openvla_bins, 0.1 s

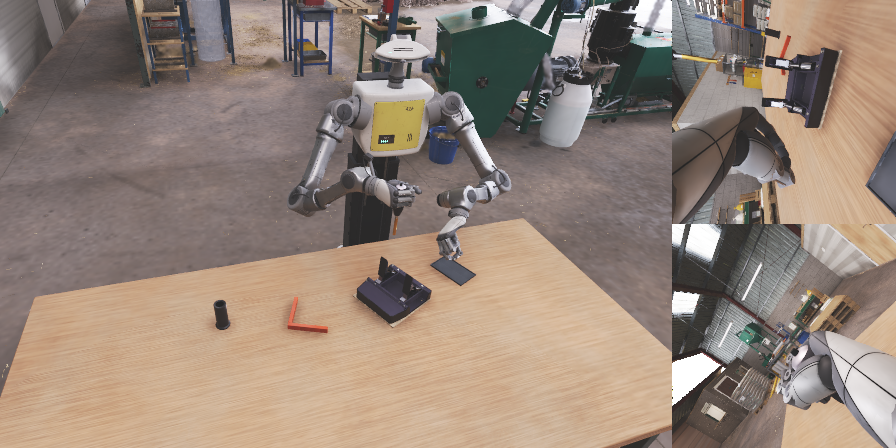R 265 -99 1356, 100 0 -1, -1 56 -83, 0, tips 22 61 117, 21 38 77, 6 37 76, -10 33 70. L 420 125 1557, 28 96 -8, 88 -22 42, 0, tips 19 -45 122, 20 -57 123, 7 -48 68, -11 -47 61. Base. Camera 1892, 4 -81 -58

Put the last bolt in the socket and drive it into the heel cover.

143 125 125 128 126 126 0 128 128 128 128 128 128 128 128 128 128 128 128 124 125 121 116 130 122 0 128 128 128 128 128 128 128 128 128 128 128 128 128 128 128
